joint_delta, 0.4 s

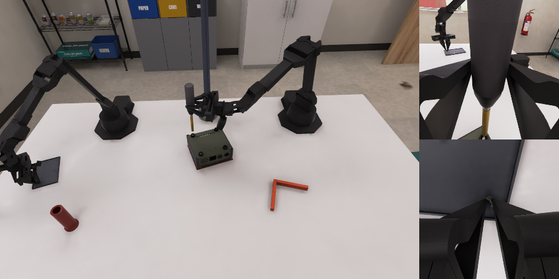R joints -34 22 101 0 57 26, 407 -708 18, 1 0 -100, 87 49 1, 8. L joints 58 15 103 110 48 57, 227 -69 246, -21 -97 -9, -98 21 1, 35. Camera 974 6 810, -70 0 -71, 2 100 -2

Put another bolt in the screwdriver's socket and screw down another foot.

R500501504502494499497 L500497497494497506490
